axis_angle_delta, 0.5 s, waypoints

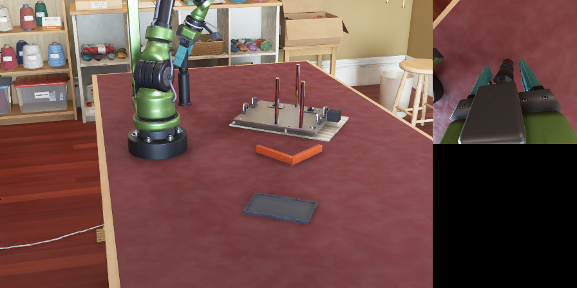R 137 394 161, -35 17 -92, 45 89 0, 62. Camera -162 -1522 617, 20 91 -37, 98 -22 -1

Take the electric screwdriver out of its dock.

position: -0.1 0.1 -0.3; rotation: 0.19 -0.57 -0.80 0.1; gripper: 2.2
